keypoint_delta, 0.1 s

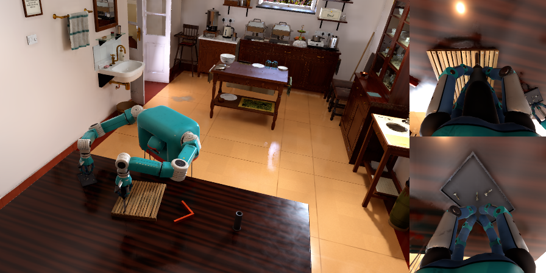R -664 1260 1653, 0 100 0, -60 1 80, 12, tips 0 -12 123, 12 0 123, 0 13 123, -12 0 123. L -347 1132 1320, -2 100 2, -76 0 -65, 22, tips 0 20 123, 19 0 122, 0 -16 122, -16 0 122. Base. Camera 2069, 4 49 87, 100 -8 0

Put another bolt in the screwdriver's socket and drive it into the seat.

R500500500502499496497499504t500500500i500500500m500500500r500500500 L500501500511501509488500490t499477487i467502476m496527482r530502479 B500500500
